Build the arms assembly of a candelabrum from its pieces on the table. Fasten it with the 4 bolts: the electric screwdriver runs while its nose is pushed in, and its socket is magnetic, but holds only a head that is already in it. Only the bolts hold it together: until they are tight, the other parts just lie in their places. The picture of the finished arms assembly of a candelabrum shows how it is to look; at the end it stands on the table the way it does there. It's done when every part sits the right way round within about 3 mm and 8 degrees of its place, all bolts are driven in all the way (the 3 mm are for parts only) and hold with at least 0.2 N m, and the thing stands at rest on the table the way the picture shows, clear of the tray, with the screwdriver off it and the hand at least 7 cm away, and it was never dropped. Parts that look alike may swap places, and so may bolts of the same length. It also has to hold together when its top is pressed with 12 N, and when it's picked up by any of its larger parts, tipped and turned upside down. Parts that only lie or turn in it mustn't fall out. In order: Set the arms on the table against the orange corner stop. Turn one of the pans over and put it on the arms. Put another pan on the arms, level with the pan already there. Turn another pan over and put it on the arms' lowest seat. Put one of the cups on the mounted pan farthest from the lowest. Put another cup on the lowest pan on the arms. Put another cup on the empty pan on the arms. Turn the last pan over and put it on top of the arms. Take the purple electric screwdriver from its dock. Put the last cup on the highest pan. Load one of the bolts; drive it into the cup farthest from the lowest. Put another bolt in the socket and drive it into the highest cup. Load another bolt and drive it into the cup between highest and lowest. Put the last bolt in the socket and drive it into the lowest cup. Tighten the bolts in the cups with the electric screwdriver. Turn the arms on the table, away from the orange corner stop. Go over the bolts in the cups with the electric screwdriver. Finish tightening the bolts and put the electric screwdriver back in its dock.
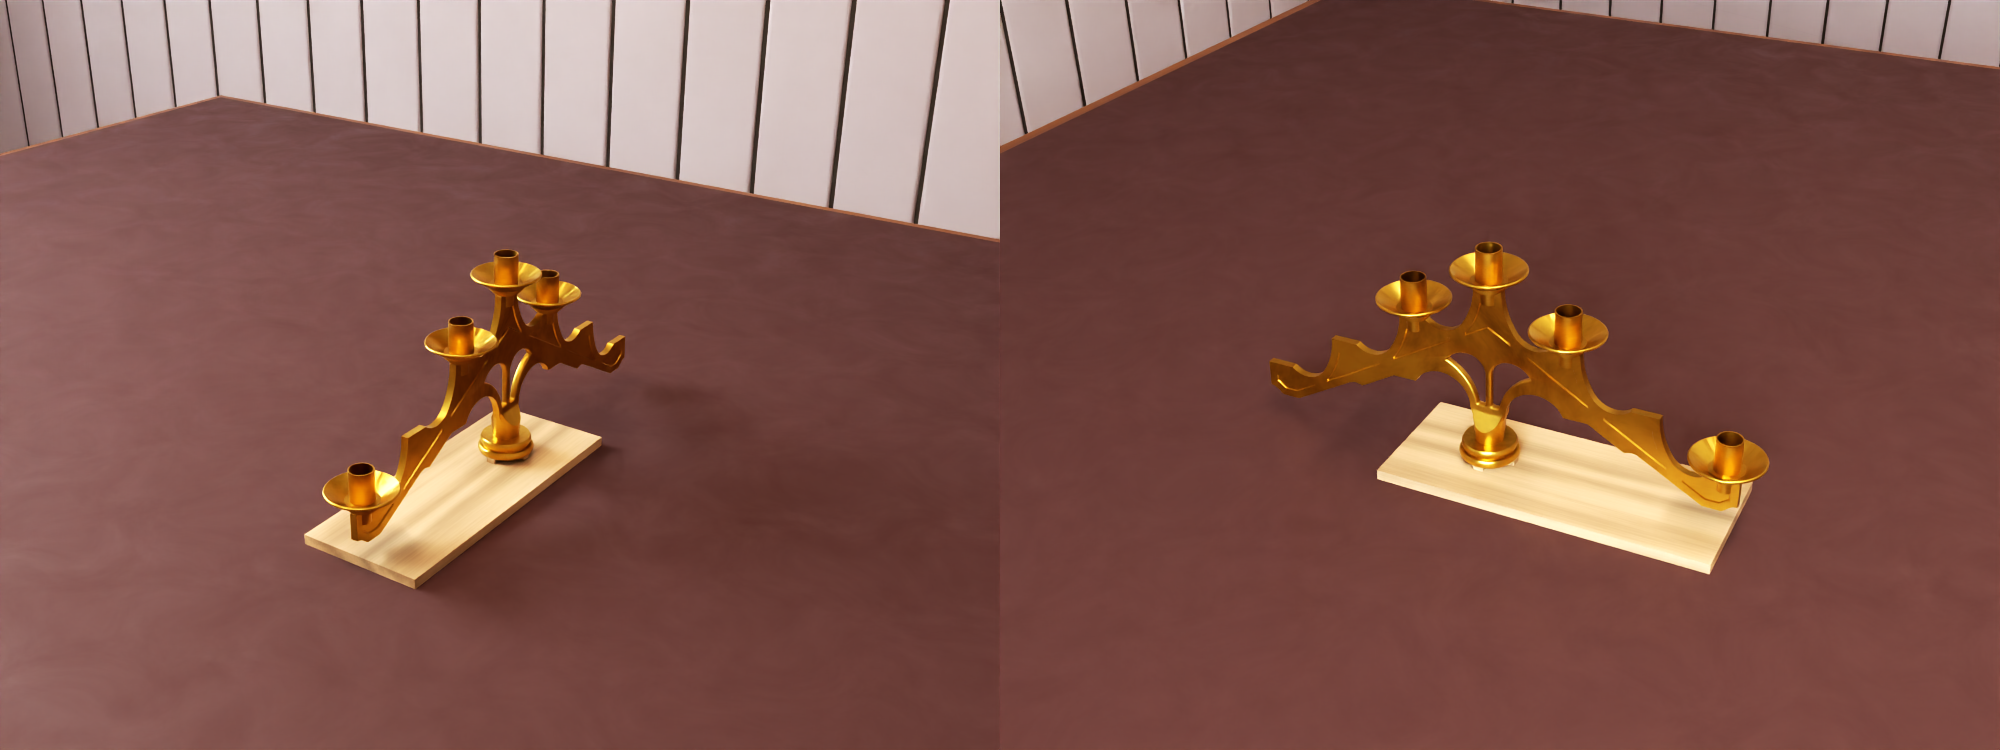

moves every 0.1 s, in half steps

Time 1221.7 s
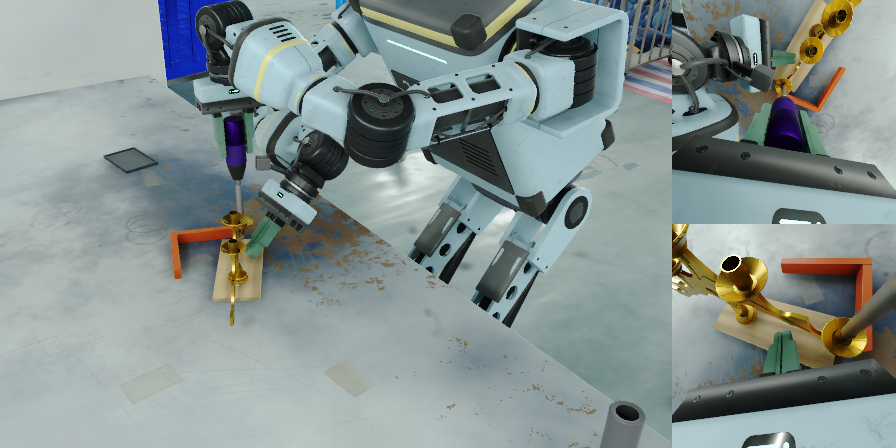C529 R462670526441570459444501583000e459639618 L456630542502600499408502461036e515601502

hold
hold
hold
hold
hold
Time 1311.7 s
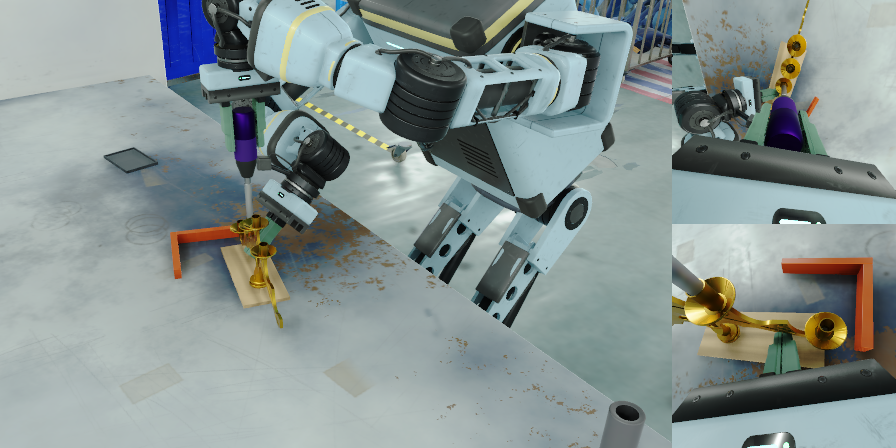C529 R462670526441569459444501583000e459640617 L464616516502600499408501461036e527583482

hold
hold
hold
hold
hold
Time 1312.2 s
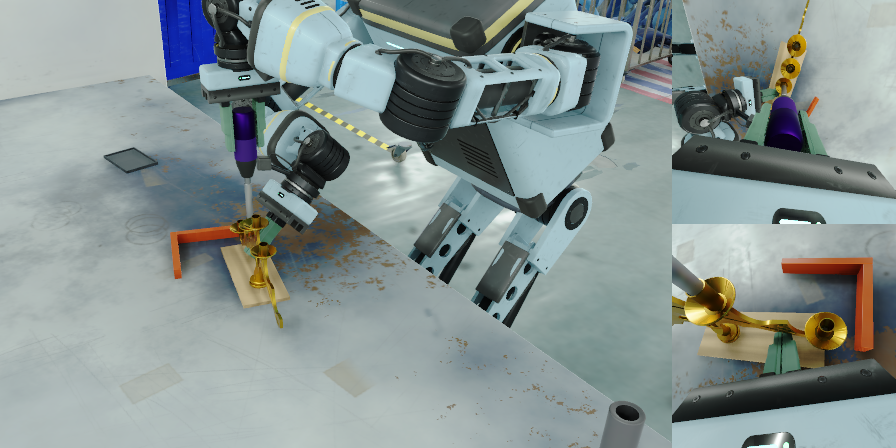C529 R462670526441569459444501583000e459640617 L464616516502600499408501461036e527583482

hold
hold
hold
hold
hold
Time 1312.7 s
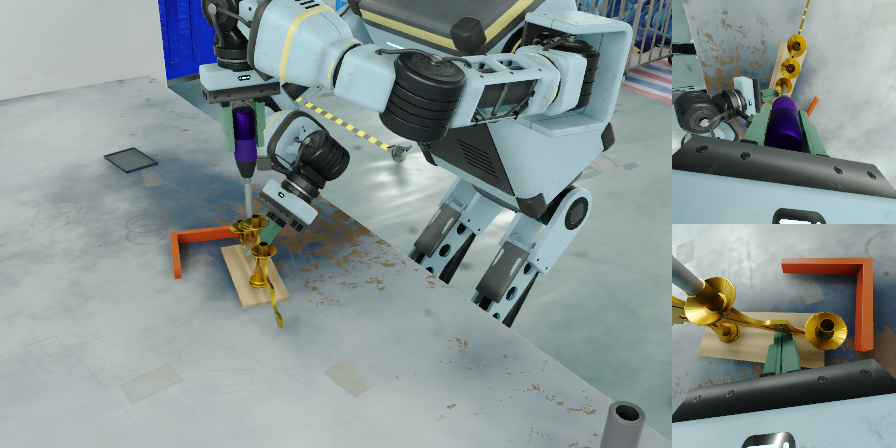C529 R462670526441569459444501583000e459640617 L464616516502600499408501461036e527583482

hold
hold
hold
hold
hold
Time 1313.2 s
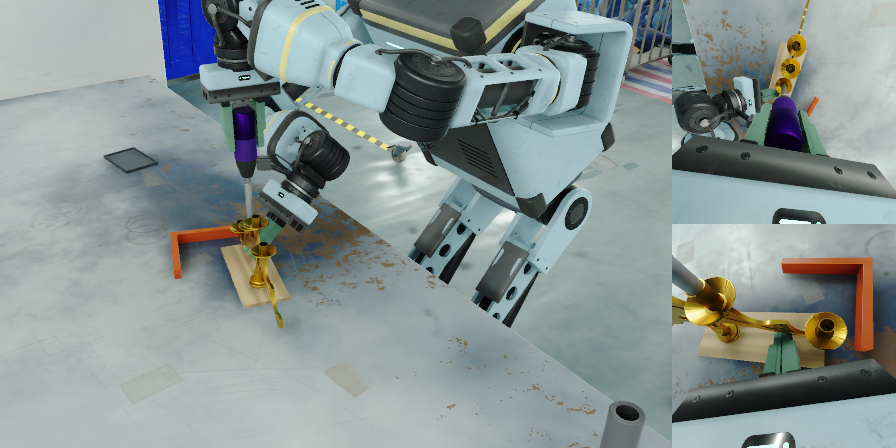C529 R462670526441569459444501583000e459640617 L464616517502600499408501461036e527583482

hold
hold
hold
hold
hold
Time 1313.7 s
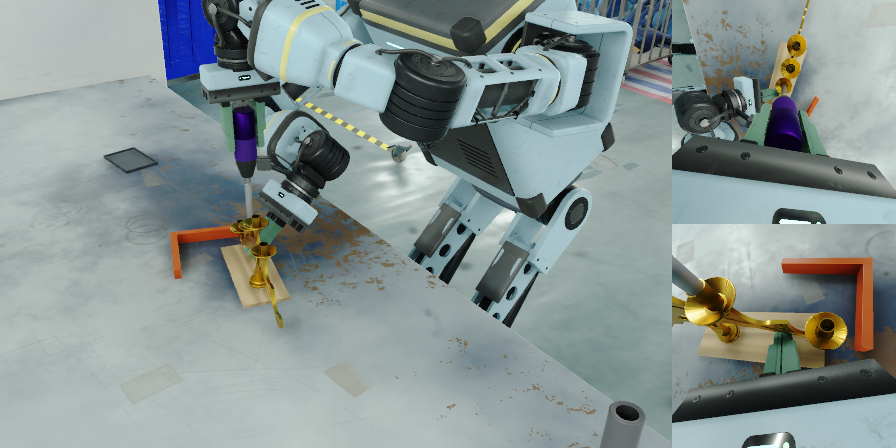C529 R462670526441569459444501583000e459640617 L464616517502600499408501461036e527583482

hold
hold
hold
hold
hold
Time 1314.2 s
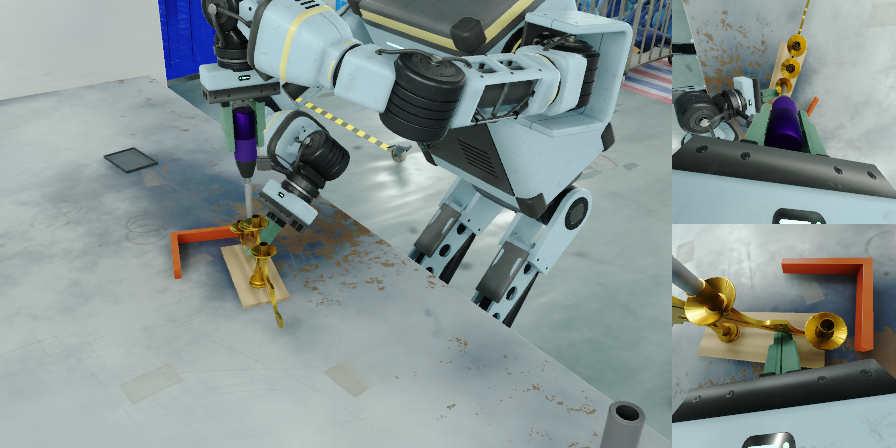C529 R462670526441569459444501583000e459640617 L464616516502600499408501461036e527583482

hold
hold
hold
hold
hold
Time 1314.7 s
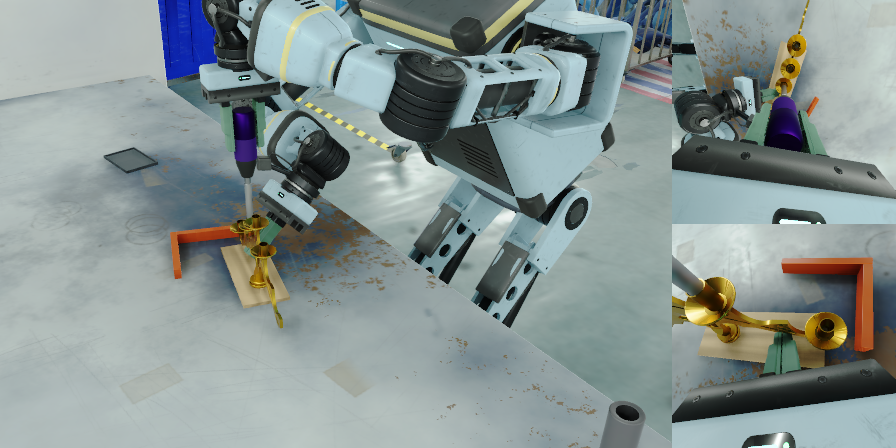C529 R462670526441569459444501583000e459640617 L464616516502600499408501461036e527583482

hold
hold
hold
hold
hold
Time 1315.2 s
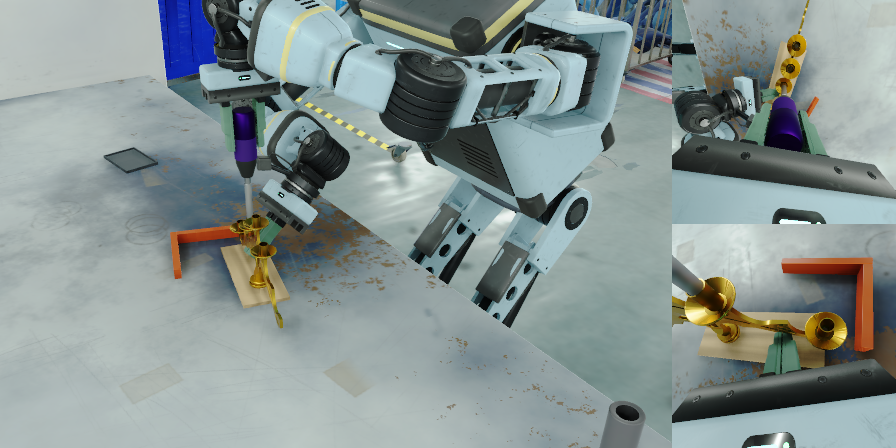C529 R462670526441569459444501583000e459640617 L464616517502600499408501461036e527583482

hold
hold
L497504499
L497502499
hold
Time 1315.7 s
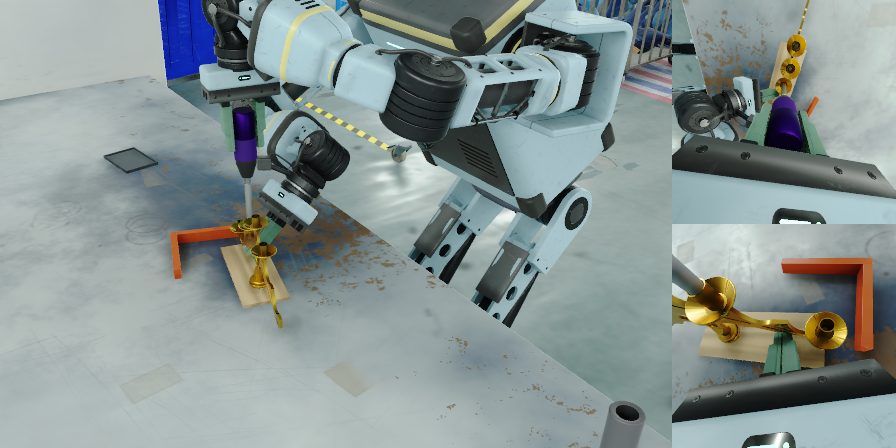C529 R462670526441569459444501583000e459640617 L464616516502600499408501461036e527583482

hold
hold
hold
hold
hold
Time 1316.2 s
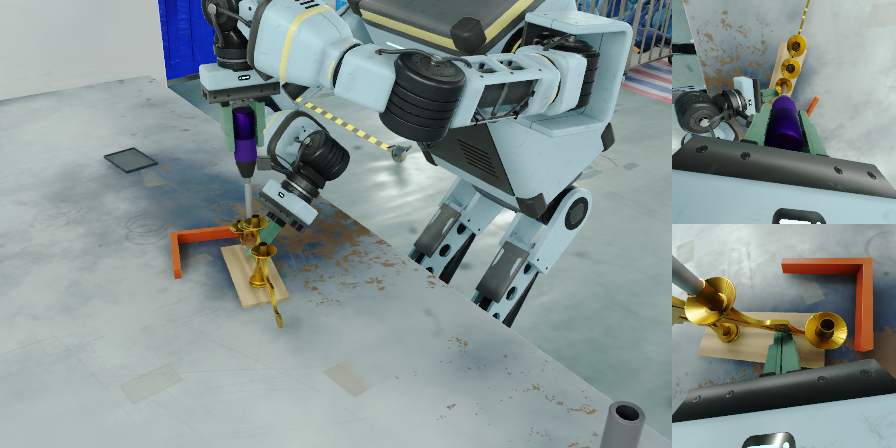C529 R462670526441569459444501583000e459640617 L464616516502600499408501461036e527583482

hold
hold
hold
hold
hold
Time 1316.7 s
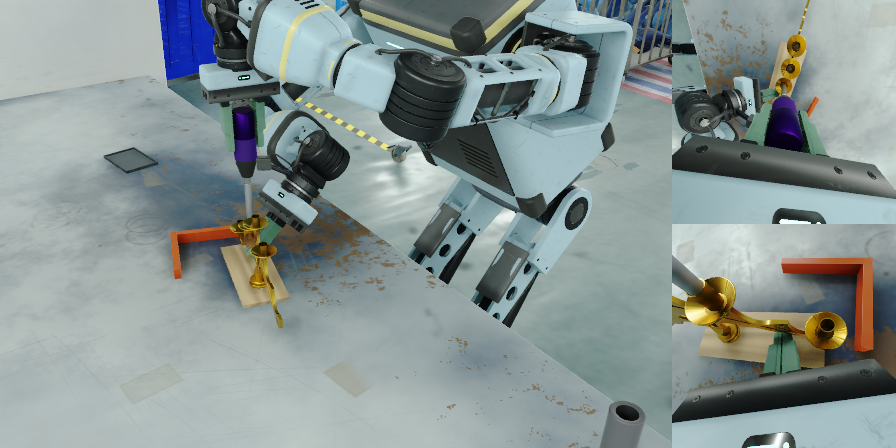C529 R462670526441569459444501583000e459640617 L464616516502600499408501461036e527583482

hold
hold
hold
hold
hold
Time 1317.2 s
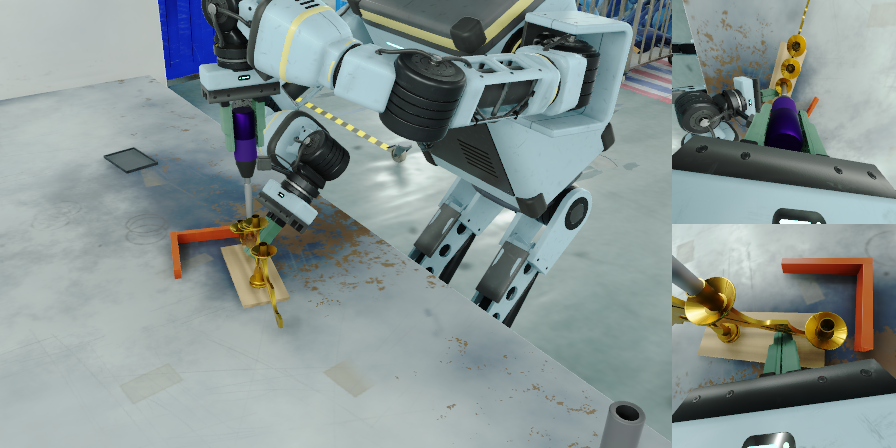C529 R462670526441569459444501583000e459640617 L464616516502600499408501461036e527583482

hold
hold
hold
hold
hold
